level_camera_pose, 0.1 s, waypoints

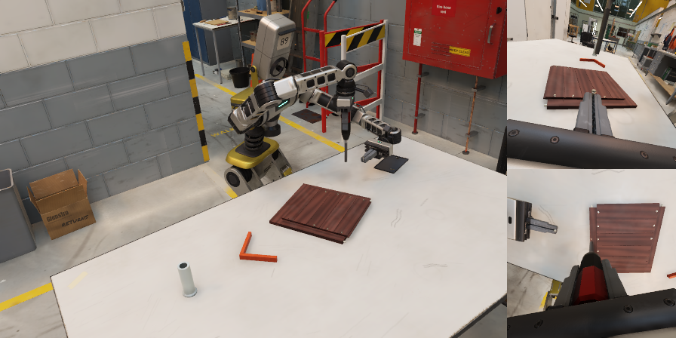R 278 660 1463, 0 100 0, -34 0 -94, 32. L 372 862 1547, -75 13 -65, -65 0 76, 2. Base. Camera 982, -5 49 87, 99 11 0
R570665616500600500466500406032 L593715637425513435435500576002 B500500500

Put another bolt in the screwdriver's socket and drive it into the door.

R570665616500600500466500406000 L593715637425514435434501576000 B499500500
